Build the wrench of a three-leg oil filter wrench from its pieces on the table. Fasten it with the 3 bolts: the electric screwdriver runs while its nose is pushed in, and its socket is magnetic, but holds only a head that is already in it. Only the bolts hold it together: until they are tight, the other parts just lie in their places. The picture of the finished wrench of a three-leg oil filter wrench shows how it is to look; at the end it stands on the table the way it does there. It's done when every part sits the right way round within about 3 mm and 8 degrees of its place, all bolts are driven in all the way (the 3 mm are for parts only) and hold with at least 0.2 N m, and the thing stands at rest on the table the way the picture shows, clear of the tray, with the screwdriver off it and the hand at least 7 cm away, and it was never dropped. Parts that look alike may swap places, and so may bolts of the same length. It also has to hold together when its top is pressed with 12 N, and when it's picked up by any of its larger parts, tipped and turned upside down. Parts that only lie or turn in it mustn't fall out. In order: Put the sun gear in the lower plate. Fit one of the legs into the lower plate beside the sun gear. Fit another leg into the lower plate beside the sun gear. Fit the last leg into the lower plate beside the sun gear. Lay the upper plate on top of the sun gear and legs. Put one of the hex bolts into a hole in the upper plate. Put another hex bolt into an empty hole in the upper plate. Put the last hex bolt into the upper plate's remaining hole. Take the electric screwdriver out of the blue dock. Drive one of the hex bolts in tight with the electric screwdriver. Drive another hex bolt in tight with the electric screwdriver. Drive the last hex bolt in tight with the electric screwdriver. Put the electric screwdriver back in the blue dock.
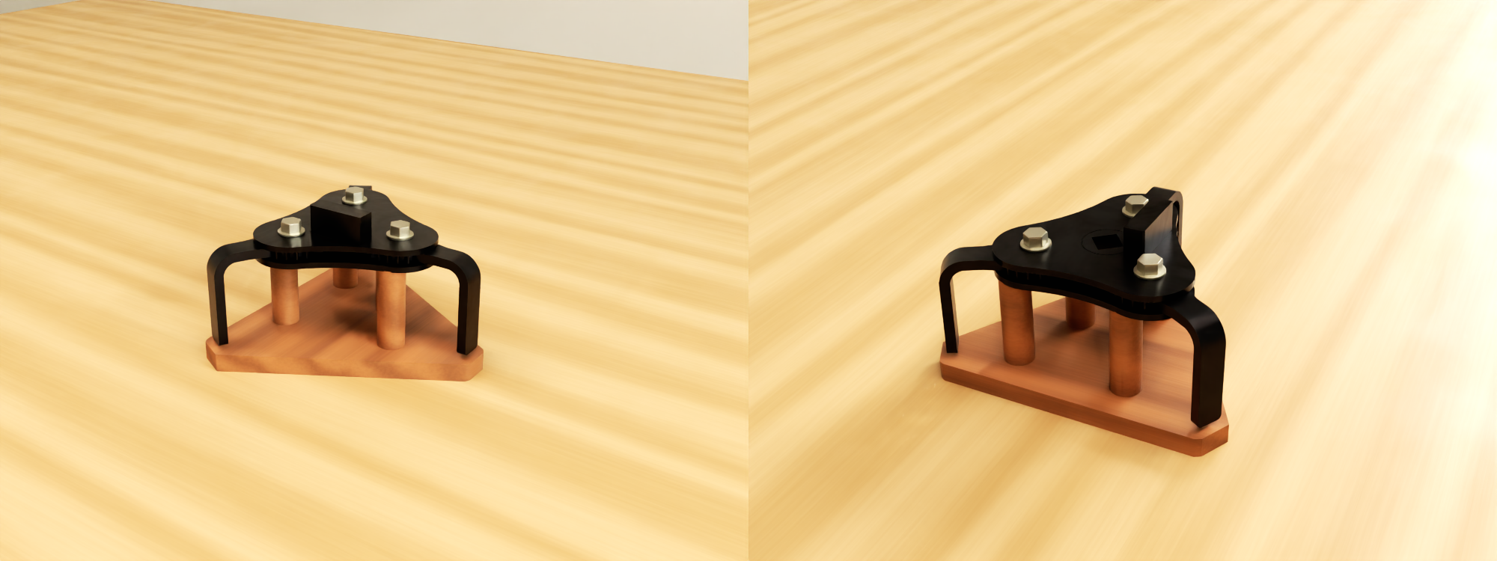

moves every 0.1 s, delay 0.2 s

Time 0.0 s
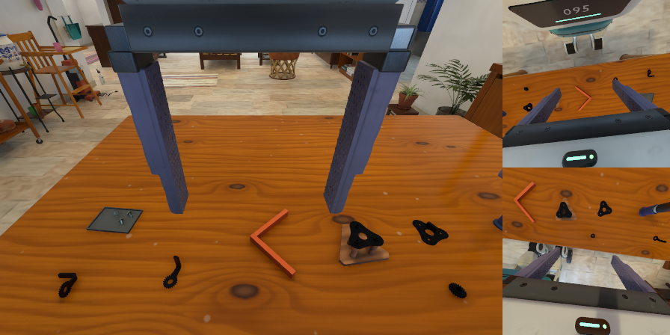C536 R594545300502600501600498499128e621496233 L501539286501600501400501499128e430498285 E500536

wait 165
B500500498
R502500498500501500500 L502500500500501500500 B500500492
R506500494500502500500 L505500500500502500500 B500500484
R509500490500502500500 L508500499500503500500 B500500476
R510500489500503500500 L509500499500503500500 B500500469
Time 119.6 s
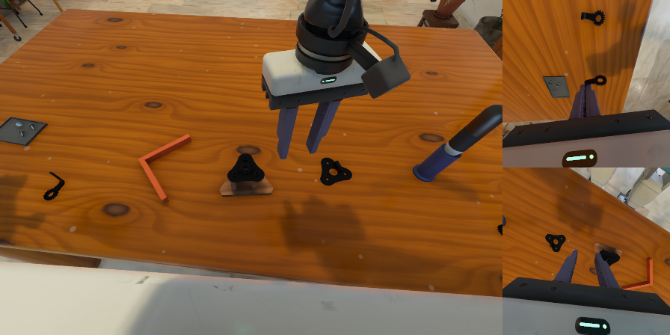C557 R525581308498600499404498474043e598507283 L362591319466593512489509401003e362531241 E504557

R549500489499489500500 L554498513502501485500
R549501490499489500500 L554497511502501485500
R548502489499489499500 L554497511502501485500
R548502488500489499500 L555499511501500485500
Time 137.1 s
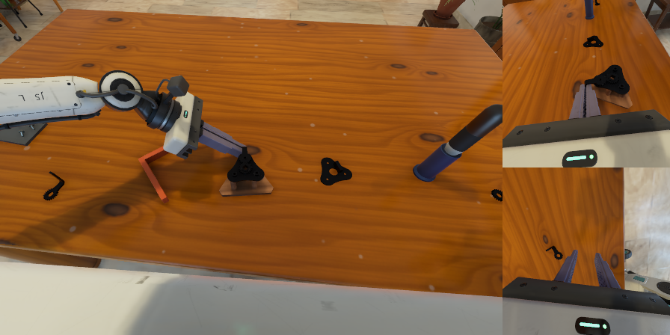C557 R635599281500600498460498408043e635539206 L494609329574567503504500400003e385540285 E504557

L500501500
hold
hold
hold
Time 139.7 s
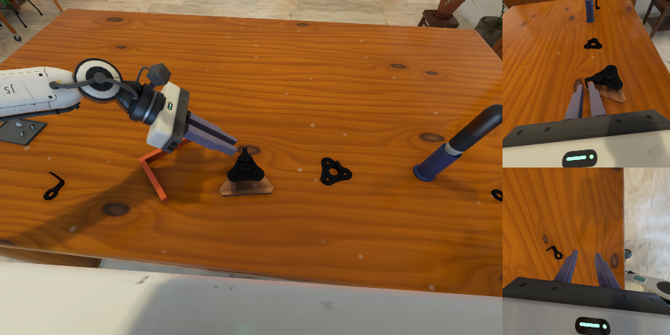C556 R635599281500600498460498408043e635539206 L487601328574567505506500400021e380537279 E504557

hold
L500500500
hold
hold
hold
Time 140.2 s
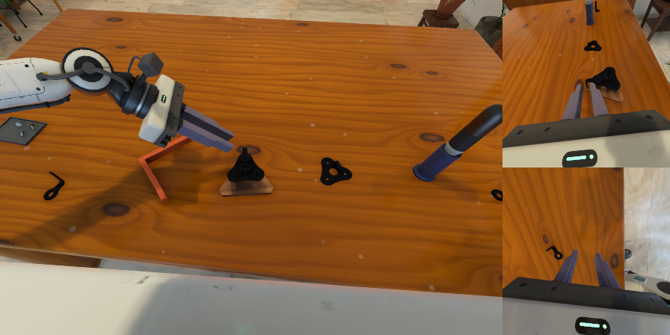C557 R635599281500600498460498408043e635539206 L487599328574567504506500400021e380537279 E504557

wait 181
R500498501500499499500
R500493504501497497500
R500488510501493493500
R501489520501486488500
R503493528500481483500
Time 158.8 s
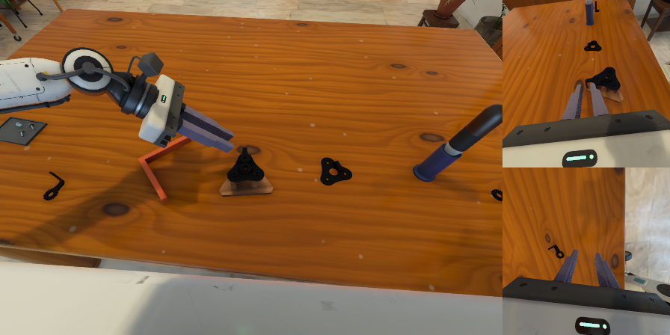C556 R635596284506600499465501406043e635538208 L487599328574567504506500400021e379537279 E504557

R504498531499479480500
R505502532498479479500
R506508531497480480500
R507512529496483482500
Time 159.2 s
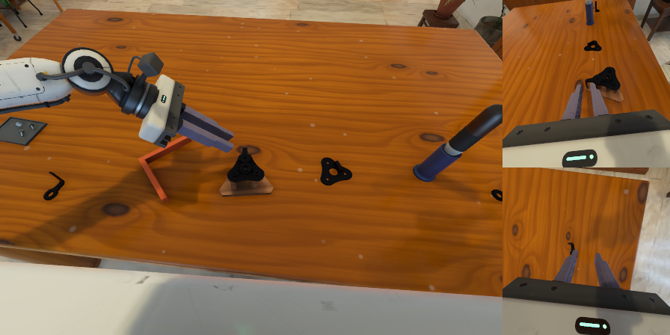C556 R637594297534594503496505400043e637533221 L487599328574567504506500400021e380537279 E504557

R508512519497489488500
R507510510499495494500
R504505503500498498500
R501501501
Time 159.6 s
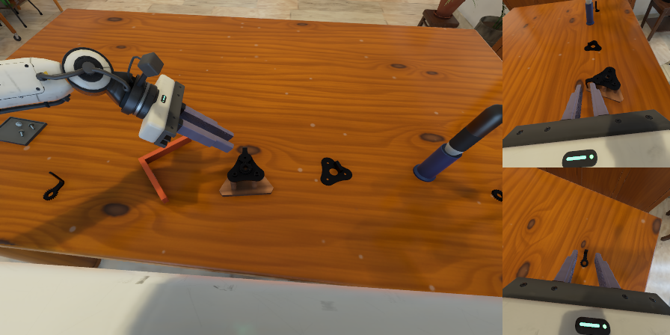C557 R640600306550586506515499401043e636531231 L487599328574567504506500400021e380537279 E504557

hold
hold
hold
hold
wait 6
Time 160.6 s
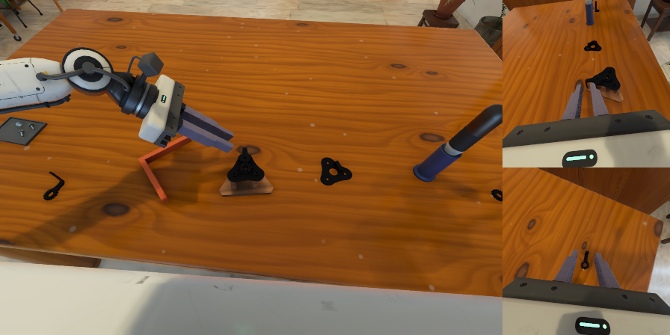C557 R640600306550586507515499401043e636531231 L487599328574567504506500400021e380537279 E504557

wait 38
R500500500500500500492
R502503500
R505508500500500500486
R506512500
R506513500
R506511501
R505508501
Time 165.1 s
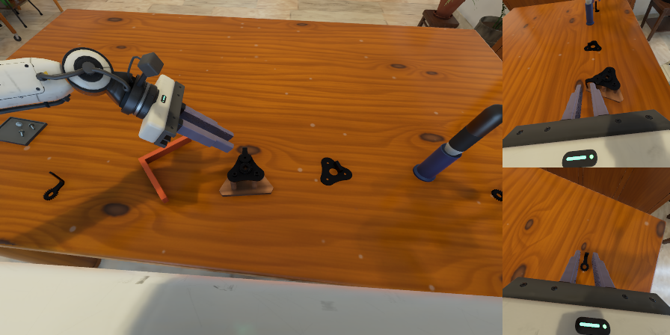C557 R642604306550586507515499401029e636532231 L487599328574567504506500400021e380537279 E504557

R503505500
hold
hold
R499500500500500500471
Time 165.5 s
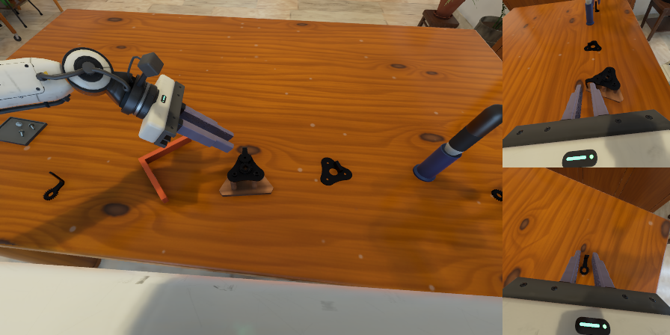C557 R644607306550586507515499401029e636532231 L487599328574567504506500400021e380537279 E504557

hold
hold
hold
hold
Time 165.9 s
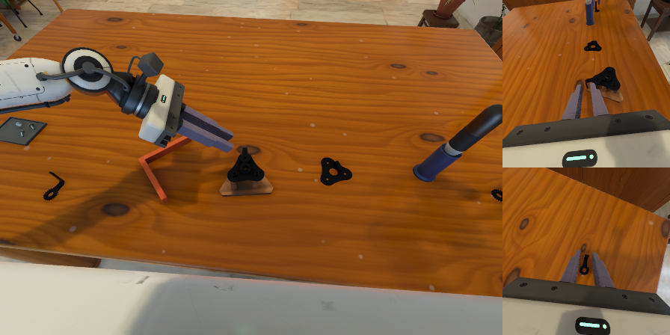C557 R644607306550586507515499401020e636532231 L487599328574567504506500400021e380537279 E504557

hold
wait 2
R500498500
R500494500
R500488500
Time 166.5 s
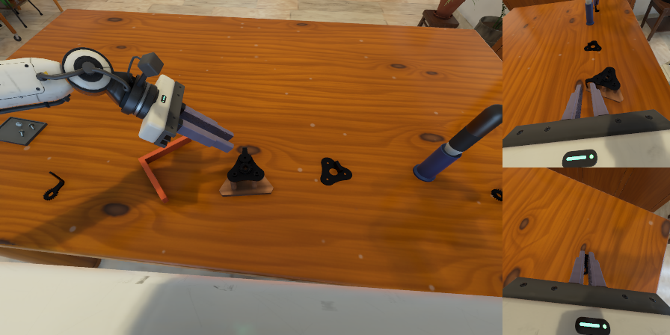C557 R644606306550586507515499401009e636532231 L487599328574567504506500400021e380537279 E504557

R499481500
R499478500
R500481500
R500487500
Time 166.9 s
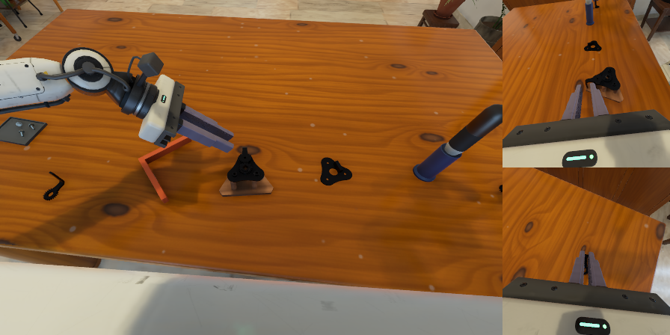C557 R644599306550586507515499401009e636532230 L487599328574567504506500400021e380537279 E504557

R500493500
hold
hold
hold
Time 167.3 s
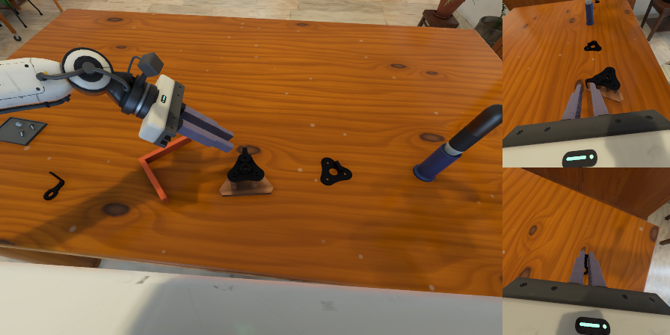C557 R644595306550586507515499401009e636531229 L487599328574567504506500400021e380537279 E504557

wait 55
L500500500500500500504
R497493498501500501500 L501499501
R493485496502500503500 L503497501500501500500
R481478492505501509500 L506493501e504495505
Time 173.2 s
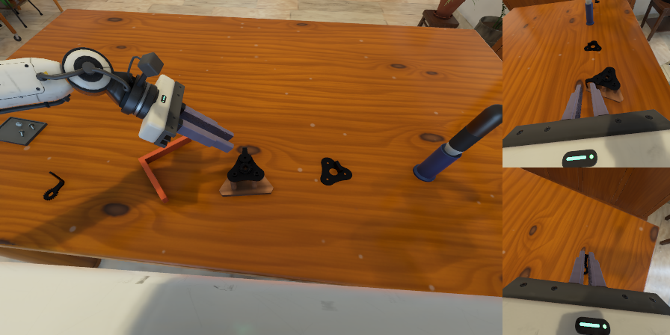C557 R643594306550586507515500401009e636531229 L487599328574567504506500400021e380537279 E504557

R469474488507502515500 L508490502500502499500
R459474488509503519500 L509487503500504497500
R453477491510503523500 L510486504500506495504
R448480495510503526500e499511480 L511483505501508494500
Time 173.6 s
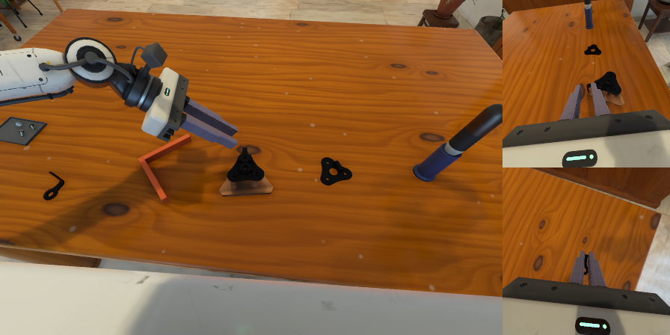C556 R630583302532593516511513402009e637533220 L490595329576565501502500400025e382536281 E504557

R444483498510504528500 L512480506501509492500e510506510
R442485501509504530500 L513479505500510491500
R442487504509504531500 L512478504500511490504
R441491507508504531500 L511480503501511489500
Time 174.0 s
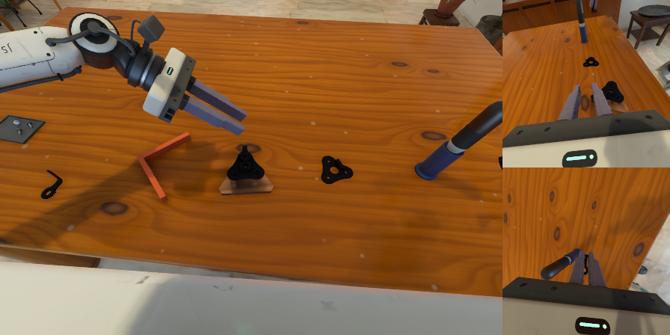C557 R607573300494595530497530405009e636535212 L496585332582556491488501401029e386537286 E504557

R440493509506503531500 L511481503501511488500
R441495512505502531500e498507494 L512483502501510488500
R443497516504501530500 L514485501501510489500
R445499519503501528500 L516486500501509489500
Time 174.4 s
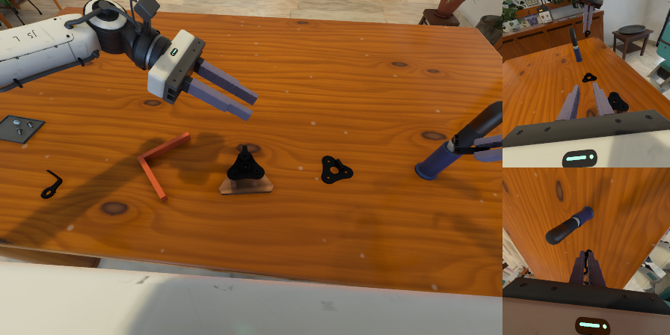C556 R581570304455580539478533408009e635538208 L501576333588542477472506404033e393542291 E504557

R446502520502500527500 L517487499501508489500
R448503521501500526500 L516492498501506492500
R450503523501500524500e503485532 L515496497501504495500e515503506
R452504524501499520500 L514500496500502497500
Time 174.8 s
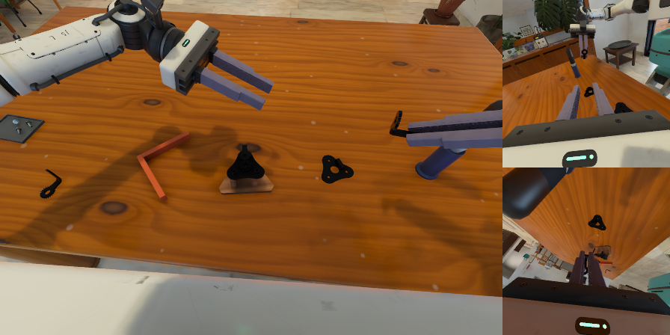C557 R557570312427555541466523409009e636535214 L508570333590529467462513408033e401547295 E504557

R453506523500499517500e498484550 L512502496
R454507522499500515500 L511504496
R456505520500500511500 L511503496
R464504514500500507500 L510504496
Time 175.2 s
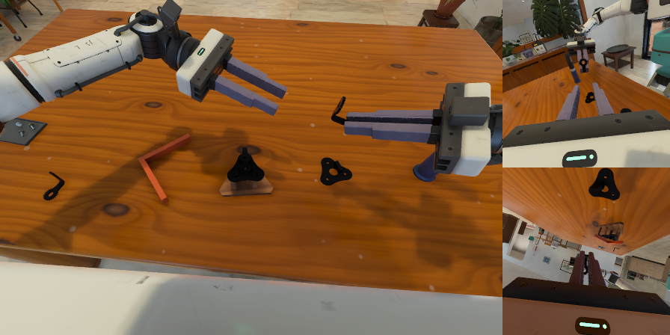C557 R535574322414533539463513408009e636532235 L514573331590526465460514409033e405550297 E504557

R474501509 L509503496
R485500504500500501500 L508502496
R494500501 L507502497
L506502498
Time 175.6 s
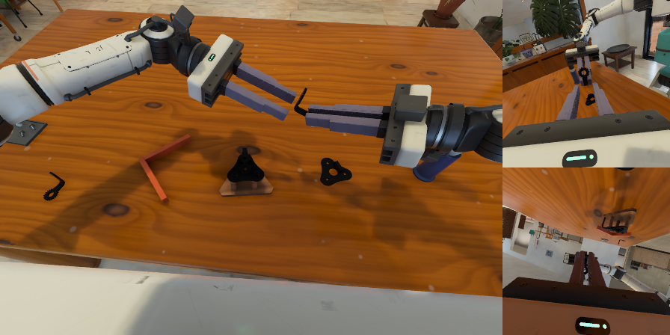C557 R523574326412528539463511408009e633534247 L518575329590527465461514409033e407551297 E504557

L506502498
L506502498
L505502498
hold
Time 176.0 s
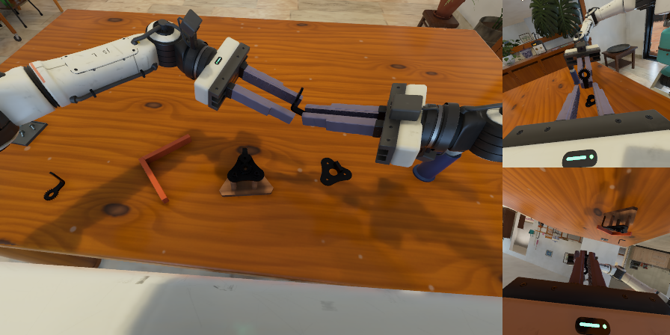C557 R523574326412528539463511408009e632534247 L521576328590527465461514409033e408551298 E504557

L501500499500500500467
hold
hold
hold
hold
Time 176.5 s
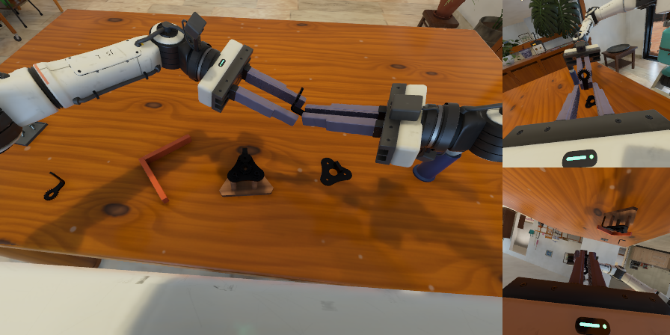C557 R523574326412528539463511408009e632534247 L522576328590527465460514409033e408552298 E504557

hold
hold
hold
hold
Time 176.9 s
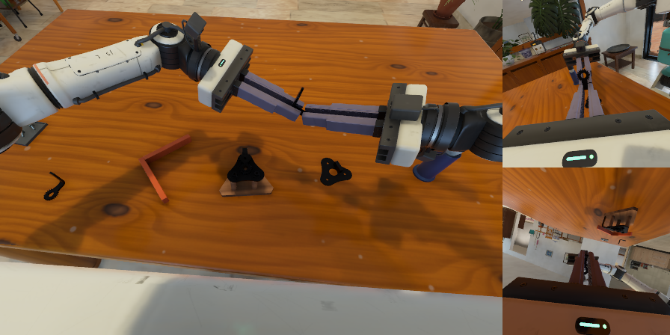C557 R523574327412528539462511408009e632534247 L522576328590527465460514409010e408552298 E504557

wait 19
R500500499500500500519
hold
hold
hold
hold
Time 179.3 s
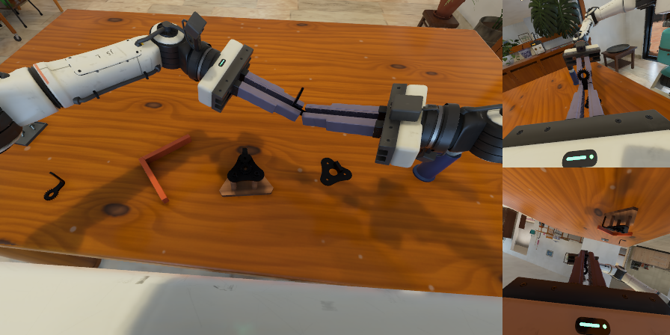C557 R523574326412528539462511408028e632534247 L522576328590527465460514409010e408551298 E504557

L500500500
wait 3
R505498498
R514496495
R521494491 L495499502
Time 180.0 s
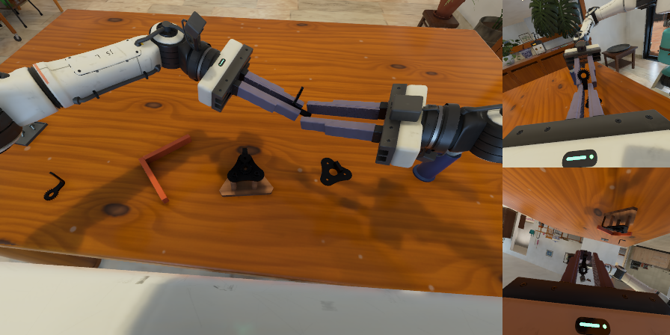C557 R523574326412528539462511408028e633534246 L522576328590527465460514409010e408551298 E504557

R525492488 L488497505
R529491488499500498500 L481496506500500502500
R533490488497499495500 L477495504499500504500
R536488489494499489500 L472498498496499512500
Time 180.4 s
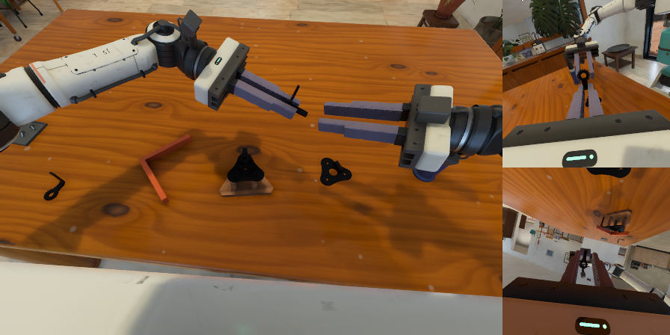C557 R533571322413528540462511408028e636533234 L518575329590527465461514409010e406550297 E504557

R539487493492499483500 L467502490492497522500
R542485496490500478500 L466506484491495529500
R544484499488500475500 L469509482492494531500
R545482500488501474500 L472511480492492532500e490459494
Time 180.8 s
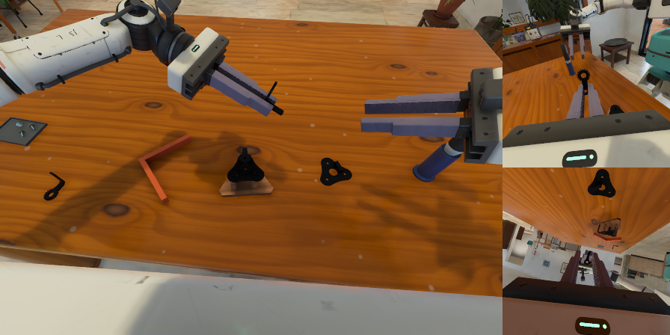C556 R550566318420548535465509407028e637532225 L505575327582545465463496407010e397539294 E504557

R546481500488501475500 L474512479493490532500
R544480500490500479500 L475512478495488531500
R540481501492499484500 L475514479497487531500e503466494
R532483501495499489500e494487512 L476513480498485530500
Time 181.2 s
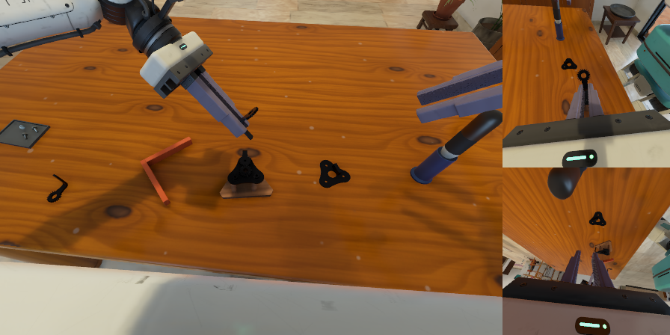C556 R570561318444579525466506406028e636526233 L492583318558576469484473405010e394525292 E504557

R523488501498500494500 L477512479500484530500
R513491501 L478512479502484529500e519465500
R505498500 L480515480504483529500
L484520482506482527500
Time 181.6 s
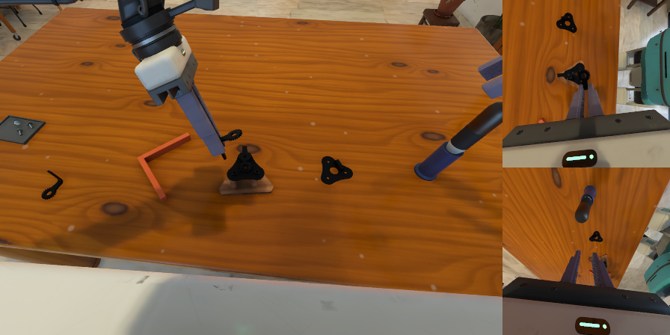C557 R583550318455587520467505406028e634518235 L480584308524594477520472406010e399506290 E504557

L487523484507483525500
L492521489506487519500
L498516496504493510500
L502510500501497504500
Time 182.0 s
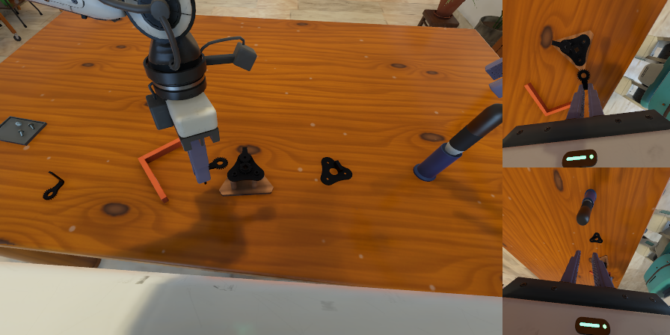C556 R583551318455587520467504406028e634518235 L473593300490599488550495414010e415497293 E504557

L502506501
L502503500500499500500
L501502500
L501501500501500500500
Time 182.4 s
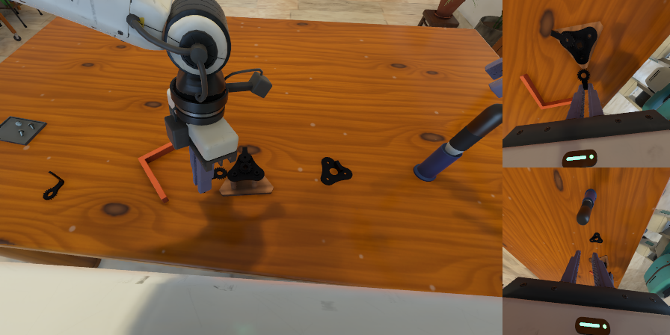C557 R583551318455587520467505406028e634518235 L473597299484598489554500416010e419498295 E504557

hold
hold
hold
hold
